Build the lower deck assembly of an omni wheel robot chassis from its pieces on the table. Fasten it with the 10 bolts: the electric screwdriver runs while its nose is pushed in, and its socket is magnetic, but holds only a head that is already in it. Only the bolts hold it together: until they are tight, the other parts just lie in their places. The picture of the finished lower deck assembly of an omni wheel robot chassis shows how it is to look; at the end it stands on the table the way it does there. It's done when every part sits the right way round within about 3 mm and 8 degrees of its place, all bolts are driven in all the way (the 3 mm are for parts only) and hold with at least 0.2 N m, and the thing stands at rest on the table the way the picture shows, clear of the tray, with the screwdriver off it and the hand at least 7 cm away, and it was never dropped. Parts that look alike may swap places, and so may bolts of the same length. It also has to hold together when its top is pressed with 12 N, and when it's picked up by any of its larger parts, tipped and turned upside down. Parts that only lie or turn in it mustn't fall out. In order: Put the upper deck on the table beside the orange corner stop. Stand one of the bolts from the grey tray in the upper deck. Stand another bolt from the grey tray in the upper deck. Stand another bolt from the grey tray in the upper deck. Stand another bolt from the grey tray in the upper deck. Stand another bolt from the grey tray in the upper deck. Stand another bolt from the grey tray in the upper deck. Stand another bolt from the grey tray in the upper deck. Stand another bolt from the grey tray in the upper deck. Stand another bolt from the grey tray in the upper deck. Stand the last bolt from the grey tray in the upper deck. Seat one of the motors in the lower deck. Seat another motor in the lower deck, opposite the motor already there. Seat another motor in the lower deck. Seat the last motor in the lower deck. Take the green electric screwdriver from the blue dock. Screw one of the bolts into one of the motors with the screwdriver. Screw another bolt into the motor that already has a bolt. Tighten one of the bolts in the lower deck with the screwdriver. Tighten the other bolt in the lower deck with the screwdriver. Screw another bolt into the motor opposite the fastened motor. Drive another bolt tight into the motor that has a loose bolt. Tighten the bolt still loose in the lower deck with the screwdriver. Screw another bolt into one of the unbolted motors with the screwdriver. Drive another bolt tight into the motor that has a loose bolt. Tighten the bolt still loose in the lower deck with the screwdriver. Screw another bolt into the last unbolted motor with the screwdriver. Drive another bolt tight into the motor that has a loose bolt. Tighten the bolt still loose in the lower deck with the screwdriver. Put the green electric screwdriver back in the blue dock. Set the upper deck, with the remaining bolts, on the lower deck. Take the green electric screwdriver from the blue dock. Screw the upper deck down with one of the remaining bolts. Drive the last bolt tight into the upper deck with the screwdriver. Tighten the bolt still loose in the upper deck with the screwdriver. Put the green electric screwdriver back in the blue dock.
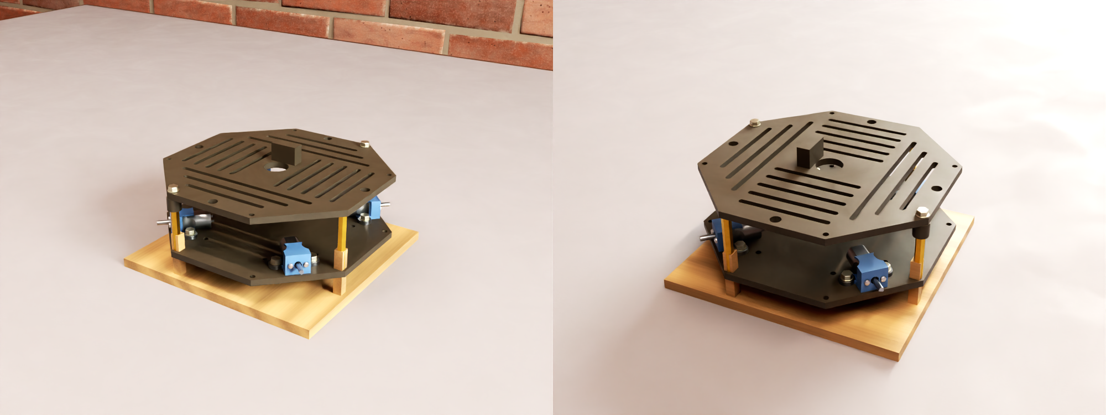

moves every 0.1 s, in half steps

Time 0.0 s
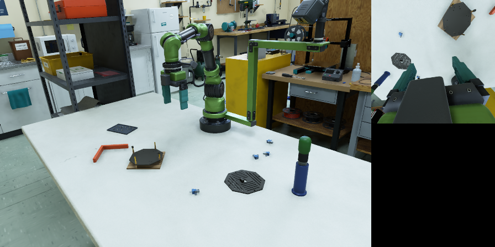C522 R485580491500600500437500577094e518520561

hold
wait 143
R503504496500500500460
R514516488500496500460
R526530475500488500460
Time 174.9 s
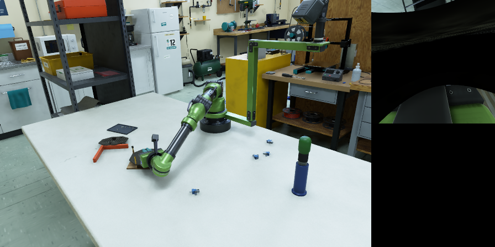C522 R447635506459519589409500458006e510588512

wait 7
R500500500500500500514
hold
hold
hold
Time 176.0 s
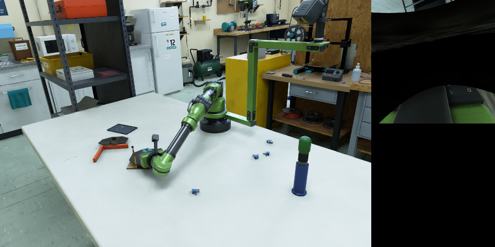C522 R447635506459520589409500458016e510588512

hold
hold
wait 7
R500500500494500497500
R500500498477500489500
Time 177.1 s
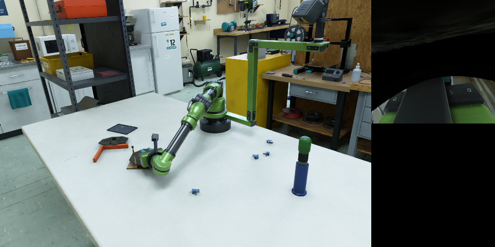C522 R447635506459521589409500458020e510587512

R501500496458500480500
R503500494449500475500
R505502495447500474500
R505500495447500474500
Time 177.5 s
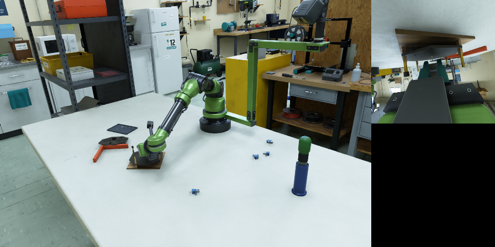C522 R447635505465556575409500458020e506565518

R503500494449500475500
R501500494449500475500
R501500494447500474500
R501498496447500476500
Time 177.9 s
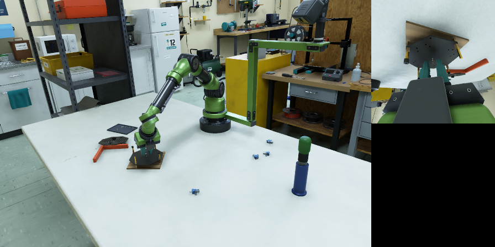C522 R448635504480588543409500458020e499547532

R503498496449500477500
R503500494449500475500
R501500494449500475500
R503500494451500475500
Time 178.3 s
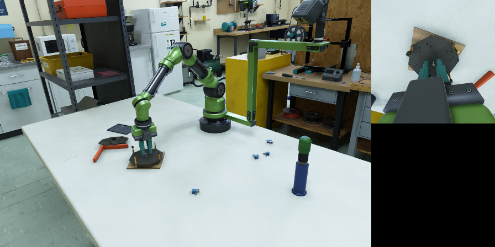C522 R448635503497600507409500458020e493536548

R503498494458500480500
R500498498477500489500
hold
hold
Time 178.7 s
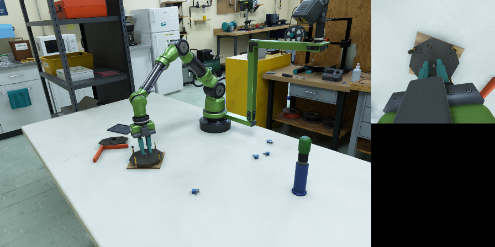C522 R449635503504600492409500458020e489534556

hold
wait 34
R500508500
R502516500
R502514500
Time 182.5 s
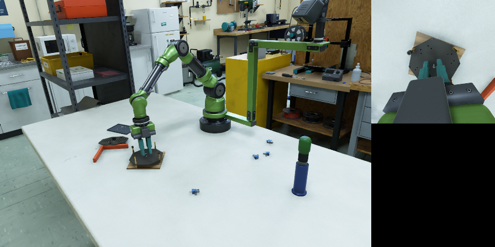C522 R449636503504600492409500458020e488535555

hold
hold
R500500500
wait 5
R500500500500500500494
hold
hold
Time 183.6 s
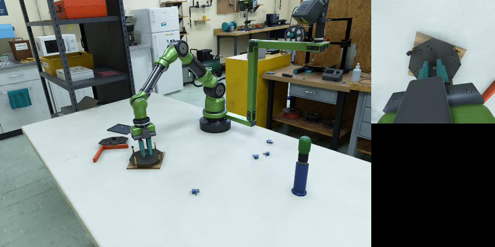C522 R449637503504600492409500458015e488535555

R500500500500500500495
hold
R500500500500500500497
hold
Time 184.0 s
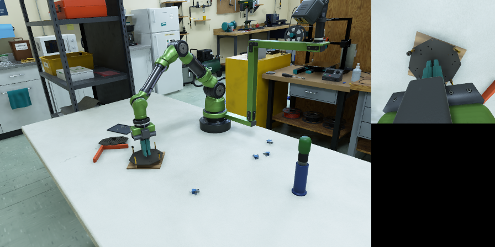C522 R449637503504600492409500458006e488535555

hold
hold
R500500500500500500497
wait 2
R500500500500500500504
hold
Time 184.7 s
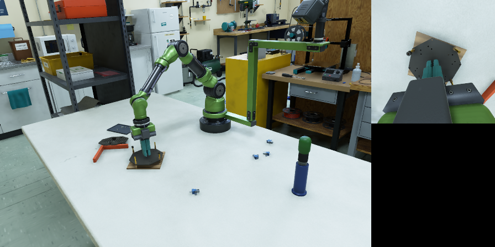C522 R449637503504600492409500458005e488535555

hold
hold
hold
R500490500500504500500
R498470502500510500500
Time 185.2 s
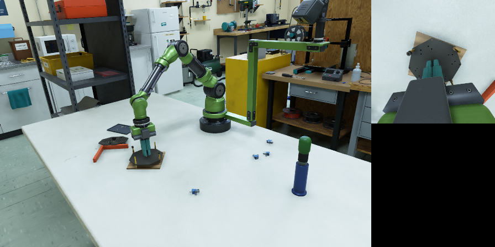C522 R449636503504600492409500459006e488535555

R491454509500524500500
R475450519500542500500
R459458531500556498500
R448474541498560498500
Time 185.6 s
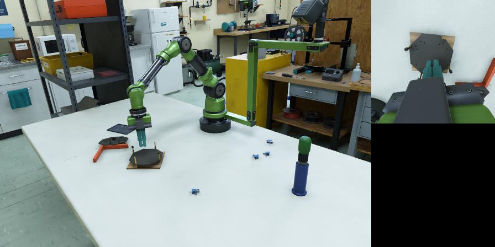C522 R444627507502600491401500486006e492531558

R443490548498560498500
R438496550498560498500
R436498550498560498500
R436500550496560497500
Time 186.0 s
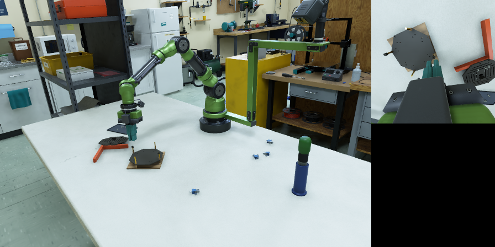C522 R431625517499599489405503531006e489531561

R438500550496558497500
R440500550496558497500
R440500550496560497500
R439500548494560497500
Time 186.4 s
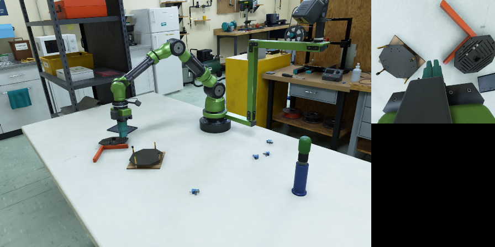C522 R418625528496599487428506569006e485534563

R439500548494560497500
R441504548494558497500
R440506550495558495500
R438508550493560495500
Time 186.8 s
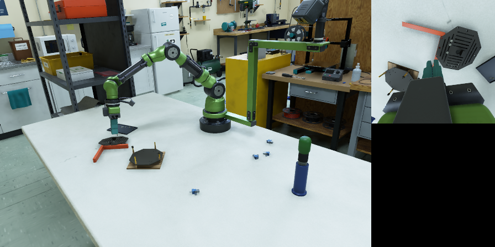C522 R405626539493599485465511593006e479538564

R445516545493554495500
R457534534494544497500
R473544522496530499500
R486542510
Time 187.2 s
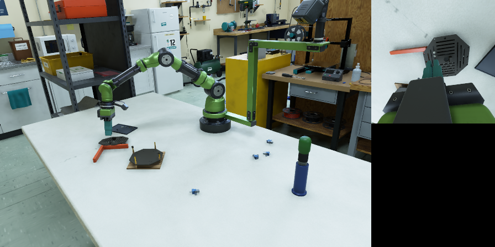C522 R396632547491598484498516599006e472545566

R496530501500502500500
R498516498
hold
hold
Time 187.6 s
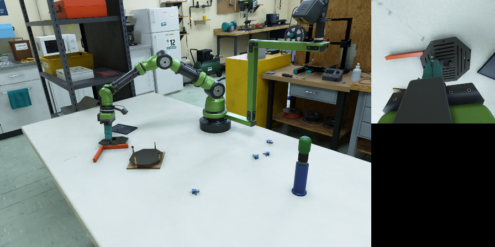C522 R395636547491598484499516599006e470547566

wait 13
R500502500
R500510498
R501516496
R501512496
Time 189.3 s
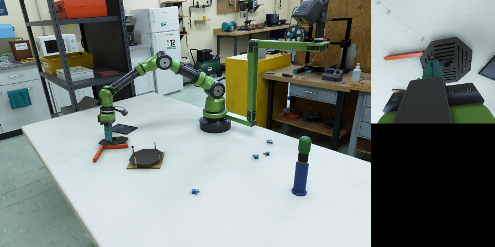C522 R395638546491598484499516599006e470548565

R500506498
hold
hold
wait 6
R501504496
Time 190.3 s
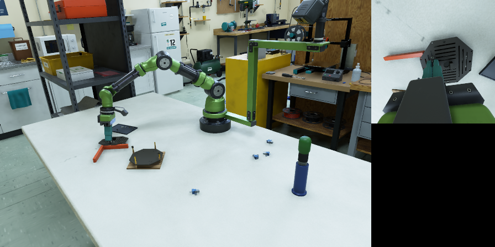C522 R395638546491598484499516599006e470548565

hold
R501502494
R500500498
hold
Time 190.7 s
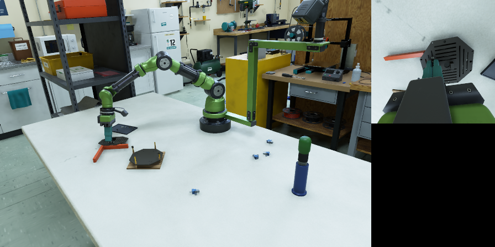C522 R395638546491598484499516599006e470548565

hold
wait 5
R500502500
R500508502
R500512502
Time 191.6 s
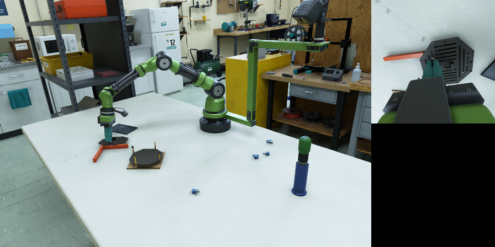C522 R395639546491598484499516599006e470548565

hold
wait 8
R500500500500500500514
R500500500500500500509
hold
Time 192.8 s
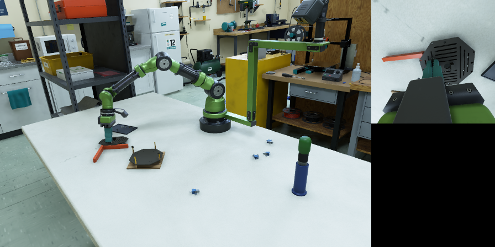C522 R395640546491598484499516599008e470549565

hold
hold
hold
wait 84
R499494504502494500500
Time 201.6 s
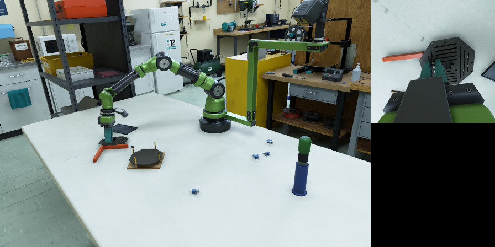C522 R395640546491598484499516599015e470549565

R498480514504480503500
R498476526506466503496
R496486542507450505500
R495496550509442505500
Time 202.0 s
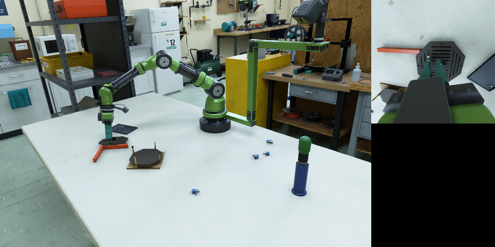C522 R395636551492599486474512596015e470547569

R496502554509438505506
R496502554509438505500
R494502556510438503500
R494502554510438503500
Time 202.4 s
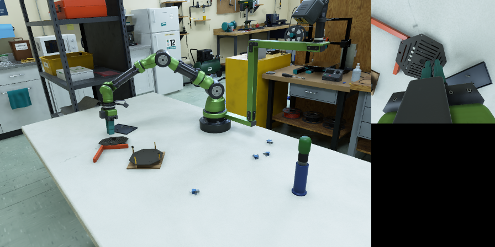C522 R394636563494599489434504575011e468547576

R496504554508438503500
R496502554508436503500
R496500554508436501500
R496500554508438501500
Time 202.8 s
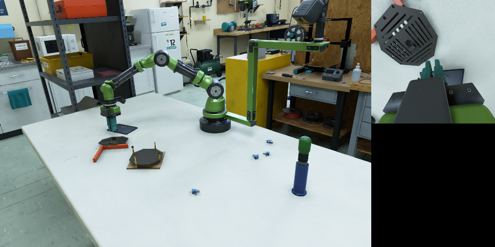C522 R393637575497600493407499537011e466548583

R496502556508438501500
R496504556506438501500
R496504554506436499500
R497506552506436499500
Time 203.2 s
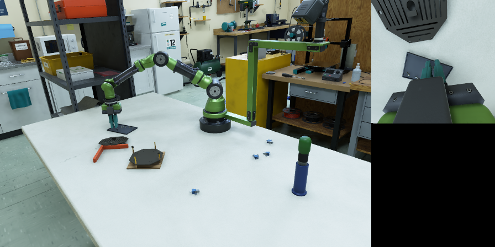C522 R393637586498600496400498497011e465550590

R495506550506438499500
R496512544504450499500
R498524528502474498500
R500524516
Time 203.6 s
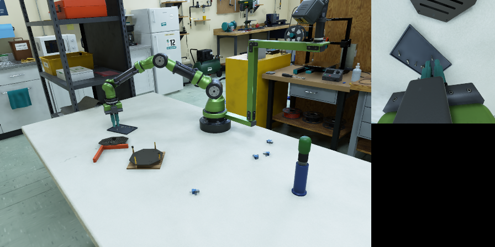C522 R392640596500600500410500457011e464553595

R499514506
R500504500
hold
hold
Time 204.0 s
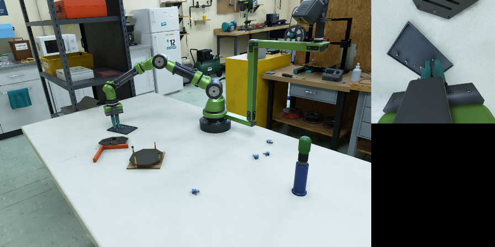C522 R392642597500600500410500457011e463554595

R500500500
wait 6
R500504500
R500514502
R500520502502500500500
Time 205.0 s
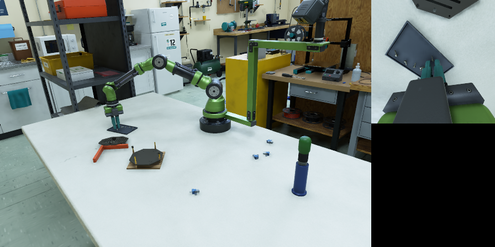C522 R392644597500600500410500457011e463554595

R500514502
hold
hold
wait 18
R500500500500500500496
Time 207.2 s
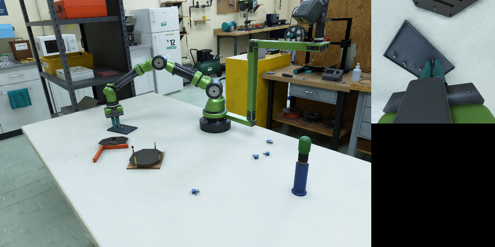C522 R392645597500600501410501457011e462555595

hold
hold
R500500500500500500497
hold
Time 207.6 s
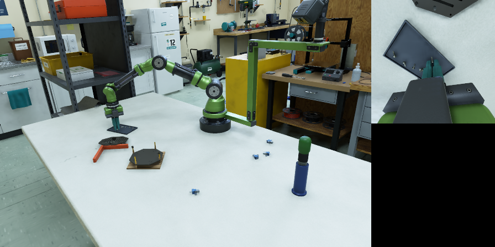C522 R392645597500600501410500457006e462555595

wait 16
R500490500
R500466500502500500500
R501440494508500503500
R503418480517500508500
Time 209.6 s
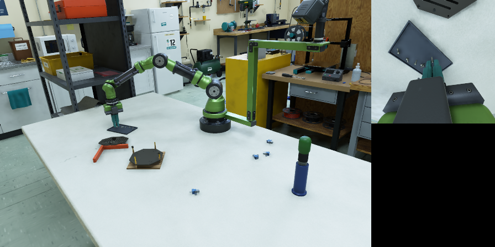C522 R392638597499600503410501457006e464551594

R507410467525500512500
R511410453528500514500
R512424441530500514500
R518446428531500512500
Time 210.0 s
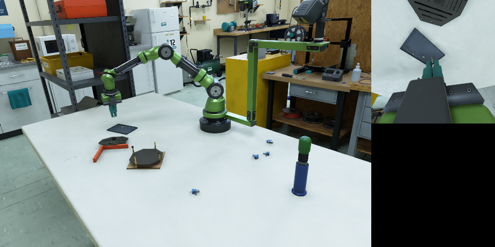C522 R394620587489597523410500457006e473539581

R524470415531502512500
R531490409528502514500
R537502408528500514500
R539502409528500514500
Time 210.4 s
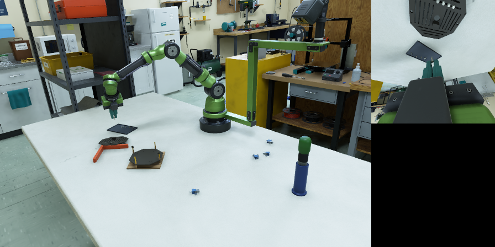C522 R400616568480588544409501458006e480537565

R541502409528500514500
R543502411529500512500
R544502413531500512500
R548502416530500514500
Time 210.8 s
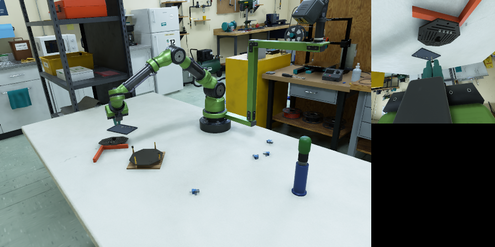C522 R409616548472574562409501458006e486541549

R552502416528500514500
R558500421528502514500
R561498424528500514500
R565500422530500514500
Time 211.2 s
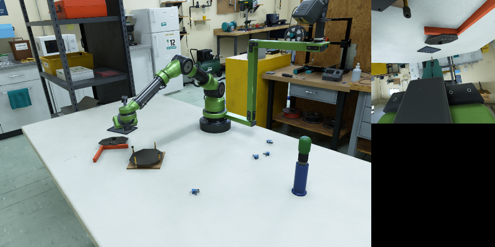C522 R421616531465555576409500458006e493550533

R569500425530500514500
R574504432530500514500
R573510438528500514500
R573528444528502514500
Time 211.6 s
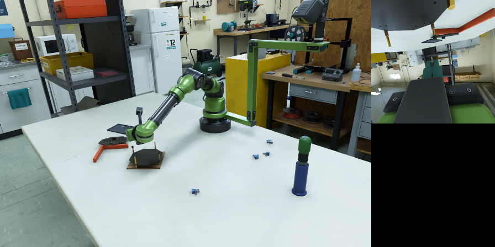C522 R434617517461536585409500458006e504564520

R565544453527502512500
R547556464517500506500
R529558478508500503500
R512552490
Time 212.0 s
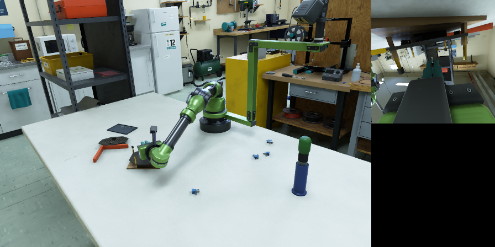C522 R447628507460519589409500459006e510582513

R503538496
R500520500
R500506500
hold
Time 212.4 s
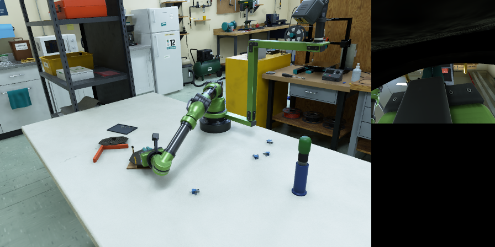C522 R447633507460519589409500459006e509587512

hold
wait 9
R498506500
R498510498
R498510498
